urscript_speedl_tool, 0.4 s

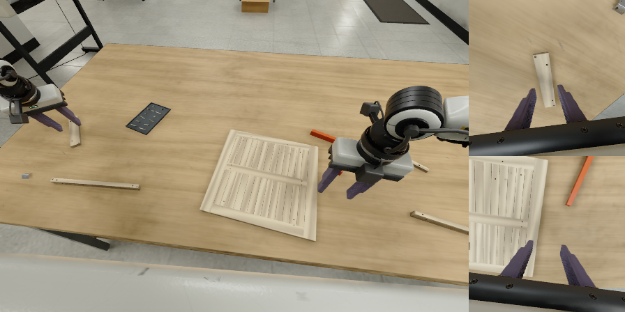R 259 453 212, 0 100 0, 97 0 -26, 60. L -576 485 475, -16 94 30, -88 0 -47, 47. Base. Head 4 55. Camera 527, 0 82 57, 100 0 0

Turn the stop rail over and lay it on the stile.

speedl(in_tool([0.000, 0.000, 0.000, 0.00, 0.00, 0.00]), a=5) # right
rq_move(136) # right
speedl(in_tool([-0.001, 0.000, 0.014, 0.00, 0.00, 0.00]), a=5) # left
rq_move(161) # left
set_base([0.000, 0.000, 0.000])
set_head([0.00, 0.00])
